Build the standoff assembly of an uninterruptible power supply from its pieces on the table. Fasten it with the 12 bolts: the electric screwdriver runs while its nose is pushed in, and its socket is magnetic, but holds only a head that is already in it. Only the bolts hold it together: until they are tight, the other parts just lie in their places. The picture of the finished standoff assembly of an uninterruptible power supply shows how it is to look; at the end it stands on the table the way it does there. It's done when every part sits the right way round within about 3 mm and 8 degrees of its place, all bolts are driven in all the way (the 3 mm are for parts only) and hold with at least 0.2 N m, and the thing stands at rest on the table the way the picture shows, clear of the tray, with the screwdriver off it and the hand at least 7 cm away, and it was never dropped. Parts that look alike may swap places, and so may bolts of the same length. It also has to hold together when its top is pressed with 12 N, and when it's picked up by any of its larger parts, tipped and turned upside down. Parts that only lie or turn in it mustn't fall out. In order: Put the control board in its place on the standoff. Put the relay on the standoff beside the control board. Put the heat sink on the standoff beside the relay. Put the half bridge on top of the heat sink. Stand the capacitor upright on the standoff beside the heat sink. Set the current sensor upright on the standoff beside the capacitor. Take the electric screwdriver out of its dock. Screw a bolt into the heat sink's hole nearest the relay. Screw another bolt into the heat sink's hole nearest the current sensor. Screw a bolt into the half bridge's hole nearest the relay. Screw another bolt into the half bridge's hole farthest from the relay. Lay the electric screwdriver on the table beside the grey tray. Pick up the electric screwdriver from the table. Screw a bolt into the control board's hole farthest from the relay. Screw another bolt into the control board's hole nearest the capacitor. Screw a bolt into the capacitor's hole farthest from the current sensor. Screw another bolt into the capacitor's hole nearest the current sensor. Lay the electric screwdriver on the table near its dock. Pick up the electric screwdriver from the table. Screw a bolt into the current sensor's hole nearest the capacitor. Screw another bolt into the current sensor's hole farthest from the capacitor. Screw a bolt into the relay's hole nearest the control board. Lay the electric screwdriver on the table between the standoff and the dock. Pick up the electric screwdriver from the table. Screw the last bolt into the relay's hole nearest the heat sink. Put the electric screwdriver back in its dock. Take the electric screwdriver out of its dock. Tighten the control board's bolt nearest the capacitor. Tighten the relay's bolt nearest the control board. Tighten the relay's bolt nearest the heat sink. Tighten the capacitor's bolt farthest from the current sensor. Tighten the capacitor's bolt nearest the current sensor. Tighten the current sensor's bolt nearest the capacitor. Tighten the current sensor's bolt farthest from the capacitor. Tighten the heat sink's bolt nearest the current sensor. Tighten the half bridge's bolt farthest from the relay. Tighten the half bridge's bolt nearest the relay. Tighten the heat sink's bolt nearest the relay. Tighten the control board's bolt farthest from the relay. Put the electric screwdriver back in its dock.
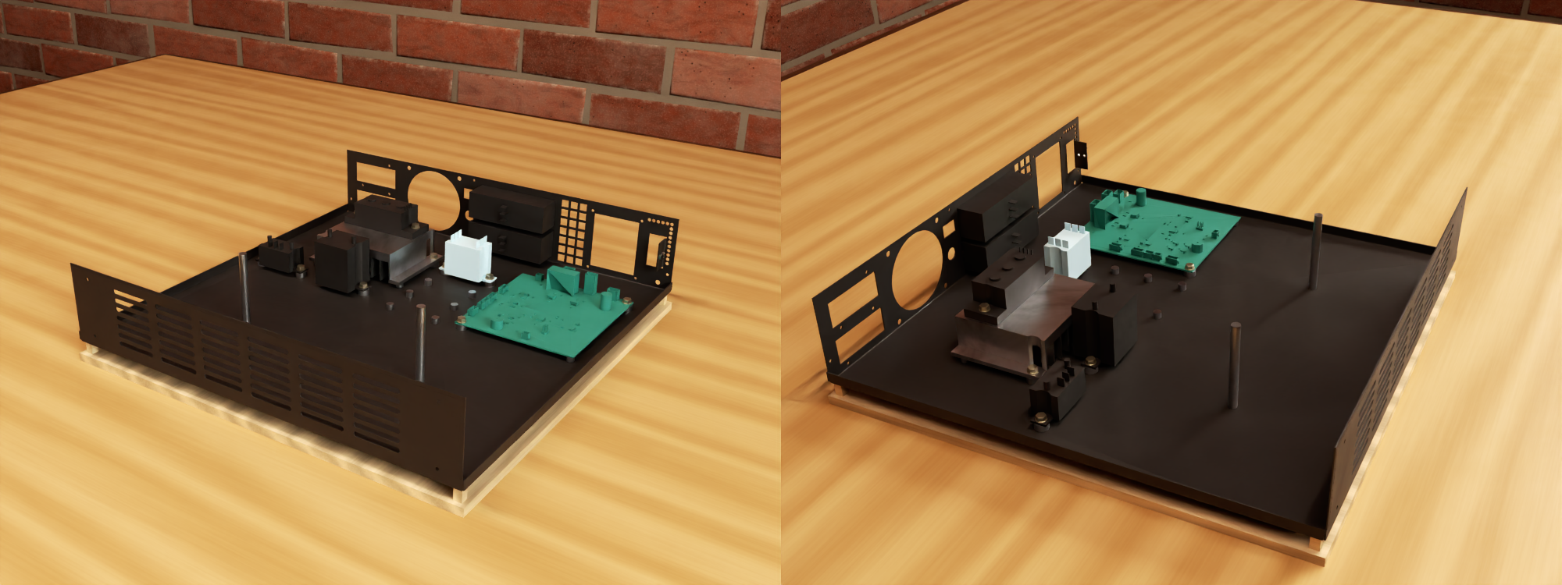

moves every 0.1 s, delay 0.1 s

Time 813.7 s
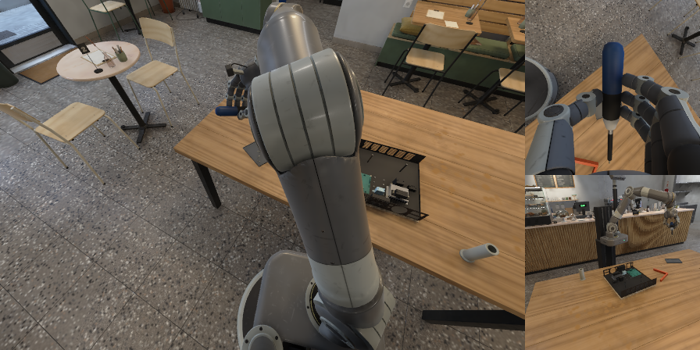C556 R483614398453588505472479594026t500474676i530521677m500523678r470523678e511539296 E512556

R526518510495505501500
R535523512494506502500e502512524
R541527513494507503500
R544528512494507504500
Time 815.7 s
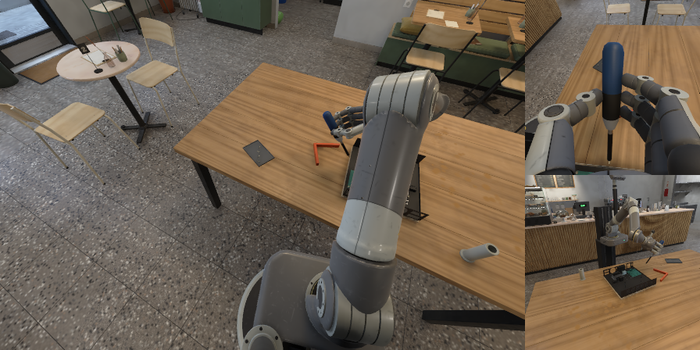C556 R579641402418552525536514592026t500474676i530521677m500523677r470523678e563562332 E512556

R547485488505511511500
R548492486506512511500
R548497483506512511500
R548500480507512510500e536509489
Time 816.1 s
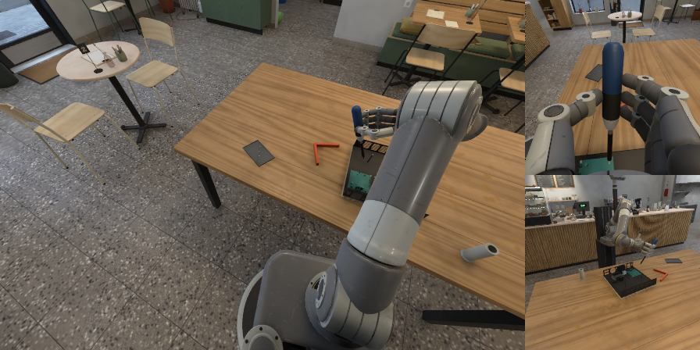C556 R600635397417535543550514586026t500474676i530521677m500523677r470523678e578563327 E512556

R548501478507512509500
R547502478508512509500
R547500479509512508500
R545494478508511507500
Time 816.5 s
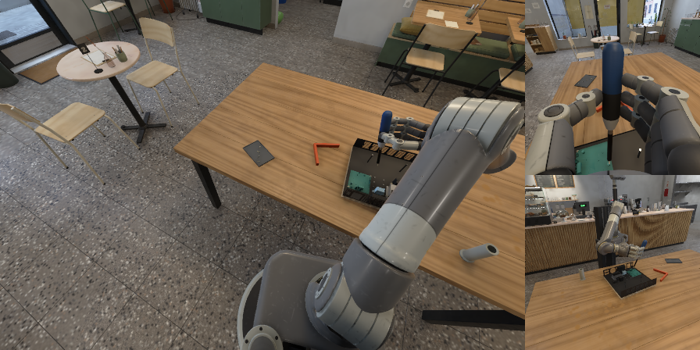C556 R623636386424516563565512576026t500474676i530521677m500523677r470523678e598568318 E512556

R542487477508510506500
R539480475508510505500e525497469
R537475474508510504500e523492463
R536472473508510504500
